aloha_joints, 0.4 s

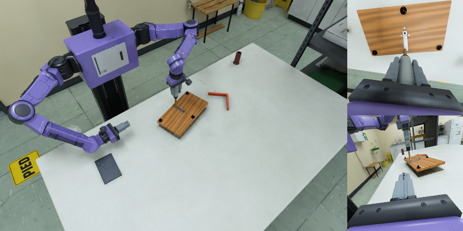R joints 90 62 46 108 39 -61 53, 399 -109 104, 0 100 -3, 100 0 0, 3. L joints 97 60 87 120 -49 -112 -85, 432 211 180, 0 0 -100, -2 -100 0, 32. Torso joints 701. Base. Camera 1097 -345 1088, -47 38 -79, 63 78 0
[1.701, 1.053, 1.526, 2.095, -0.850, -1.949, -1.488, 0.34, 1.576, 1.087, 0.803, 1.884, 0.682, -1.070, 0.917, 0.03, 0.701, 0.000, 0.000, 0.000]

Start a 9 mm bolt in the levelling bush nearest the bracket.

[1.692, 1.057, 1.527, 2.098, -0.864, -1.937, -1.495, 0.00, 1.576, 1.085, 0.804, 1.881, 0.683, -1.071, 0.919, 0.06, 0.700, 0.000, 0.000, 0.000]
